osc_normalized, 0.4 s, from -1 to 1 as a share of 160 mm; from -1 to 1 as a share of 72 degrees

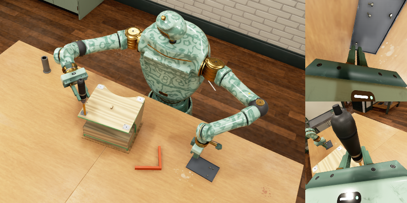R 669 -193 340, 45 78 -44, 87 -50 -1, 31. L 489 340 32, -1 -4 -100, 100 -8 -1, 7. Camera 1436 442 1442, -61 -24 -75, -45 89 8

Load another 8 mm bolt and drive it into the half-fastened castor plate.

[-0.003, 0.005, -0.018, 0.000, 0.000, 0.000, 0.60, 0.000, 0.000, 0.000, 0.000, 0.000, 0.000, 0.84]
